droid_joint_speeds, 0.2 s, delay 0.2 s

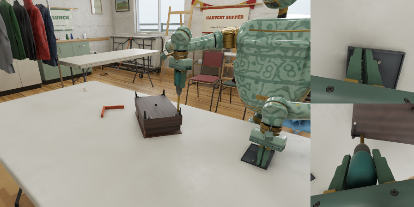R joints 80 52 -62 103 131 -134 -68, 490 -287 246, 1 0 -100, -26 -96 0, 34. L joints 54 23 -64 87 74 -103 82, 520 117 18, 18 -1 -98, -7 -100 0, 5. Torso joints 311. Base. Camera 1269 240 515, -70 -61 -36, -65 76 -1

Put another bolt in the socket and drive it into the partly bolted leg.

[0.00, 0.00, 0.00, 0.01, 0.00, 0.00, 0.01, 1.00, -0.04, 0.05, -0.01, 0.13, 0.01, -0.04, 0.09, 0.93, 0.000, 0.000, 0.000, 0.00]
